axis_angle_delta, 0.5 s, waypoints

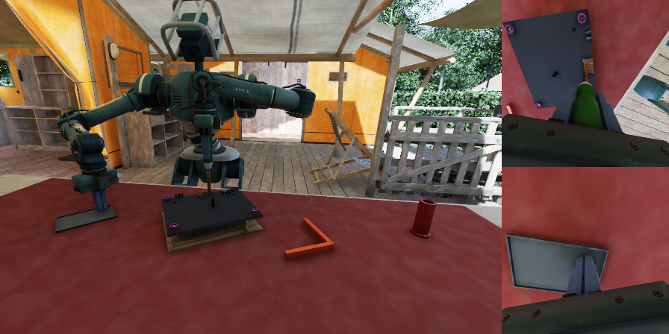R 457 -203 15, 0 0 -100, -92 39 0, 2. L 390 133 194, 0 1 -100, -98 -18 0, 34. Base. Camera 1069 346 370, -95 -11 -30, -12 99 2

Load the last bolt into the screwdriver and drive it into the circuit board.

right position: -0.9 1.0 3.5; rotation: 0.75 -0.01 0.66 11.9; gripper: 0.0
left position: -0.2 -1.9 3.2; rotation: -0.36 0.04 0.93 11.9; gripper: 0.0
base: 0.0 0.0 0.0
